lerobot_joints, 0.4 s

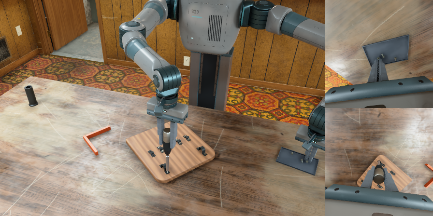R joints 91 1 -94 48 -87 88 55, 757 13 176, 0 0 -100, -13 -99 0, 31. L joints 82 64 -106 90 89 -83 -172, 496 528 18, -30 9 -95, -31 -95 1, 2. Torso joints 693. Base. Camera 1486 259 857, -77 -28 -57, -33 94 -1
{"right_j1.pos": 90.7, "right_j2.pos": 1.0, "right_j3.pos": -93.7, "right_j4.pos": 48.3, "right_j5.pos": -87.2, "right_j6.pos": 87.5, "right_j7.pos": 54.6, "right_grip.pos": 25, "left_j1.pos": 81.5, "left_j2.pos": 64.4, "left_j3.pos": -106.4, "left_j4.pos": 90.1, "left_j5.pos": 88.7, "left_j6.pos": -83.4, "left_j7.pos": -171.9, "left_grip.pos": 2, "t1.pos": 692.6, "forward.pos": 0.0, "left.pos": 0.0, "turn_left.pos": 0.0}

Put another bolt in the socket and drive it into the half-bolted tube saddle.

{"right_j1.pos": 90.5, "right_j2.pos": 0.9, "right_j3.pos": -93.8, "right_j4.pos": 48.1, "right_j5.pos": -87.3, "right_j6.pos": 87.5, "right_j7.pos": 54.6, "right_grip.pos": 17, "left_j1.pos": 81.4, "left_j2.pos": 64.5, "left_j3.pos": -106.4, "left_j4.pos": 90.1, "left_j5.pos": 88.8, "left_j6.pos": -83.4, "left_j7.pos": -172.0, "left_grip.pos": 0, "t1.pos": 692.6, "forward.pos": 0.0, "left.pos": 0.0, "turn_left.pos": 0.0}
